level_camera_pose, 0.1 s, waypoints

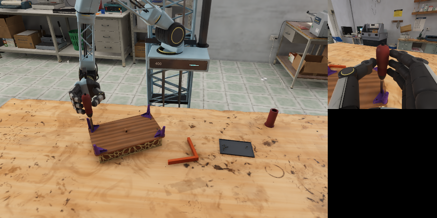R -315 502 779, 27 3 -96, -96 3 -27, 29, tips 0 -27 175, 30 25 177, 0 26 177, -30 24 178. Camera 702, 1 56 83, 100 -2 0
R421625445527503404404503473029t500500500i500500500m500500500r500500500

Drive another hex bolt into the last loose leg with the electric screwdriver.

R421626445527504404404504473015t500520493i500488497m500489496r500491497
